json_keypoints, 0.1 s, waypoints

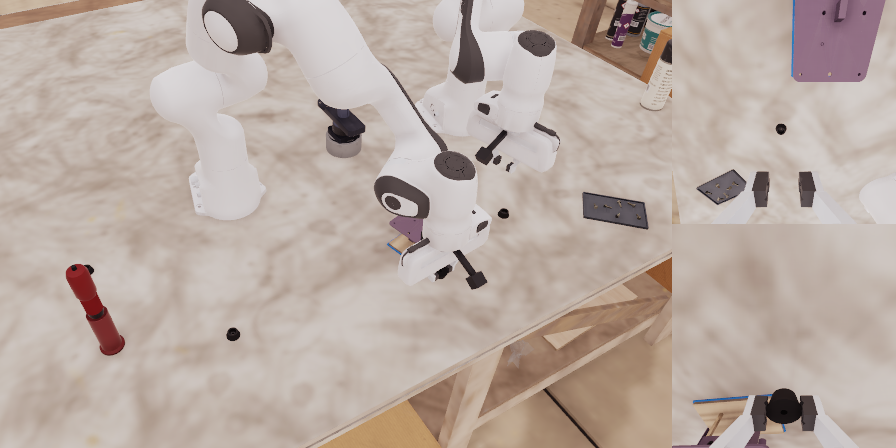R 559 -89 846, -1 7 -100, 6 -100 -7, 26. L 439 153 948, 0 -1 -100, -97 -24 0, 24. Camera 1107 -635 1705, -63 34 -70, 48 88 0
{"right": {"points": [560.2, -97.2, 965.5, 558.0, -66.0, 847.4, 560.9, -112.2, 844.2]}, "left": {"points": [438.9, 154.1, 1068.4, 417.3, 148.0, 948.5, 460.3, 158.8, 948.4]}}

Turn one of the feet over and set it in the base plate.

{"right": {"points": [550.9, -102.0, 977.6, 551.1, -73.4, 859.8, 548.4, -107.4, 856.5]}, "left": {"points": [439.2, 154.2, 1069.4, 417.5, 147.8, 949.4, 460.5, 158.5, 949.3]}}
